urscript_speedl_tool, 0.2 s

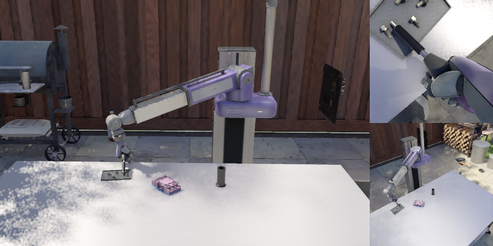R -268 851 1745, 77 61 18, -62 78 -2, 0, tips 36 65 102, 19 32 77, 6 29 74, -8 25 71, -20 28 71. Base. Camera 877, 0 35 94, 100 0 0

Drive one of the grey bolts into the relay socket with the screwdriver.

speedl(in_tool([-0.004, -0.011, -0.020, 0.00, 0.00, 0.00]), a=5)
rq_move(255)
set_thumb([0.000, 0.000, 0.000])
set_index([0.000, 0.000, 0.000])
set_middle([0.000, 0.000, 0.000])
set_ring([0.000, 0.000, 0.000])
set_little([0.000, 0.000, 0.000])
set_base([0.000, 0.000, 0.00])
